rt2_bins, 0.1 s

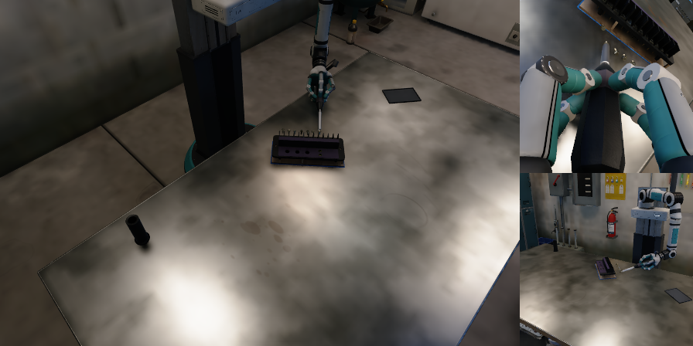R 461 123 59, 60 -74 -31, -80 -53 -29, 26, tips 0 -22 143, 17 -6 144, 9 17 143, -16 17 144, -23 -9 144. Base. Camera 1103 -917 973, -45 47 -76, 73 69 -1

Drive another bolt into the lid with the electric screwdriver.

0 130 125 128 128 128 128 236 128 128 128 128 128 128 128 128 128 128 128 128 128 128 128 128 128 128
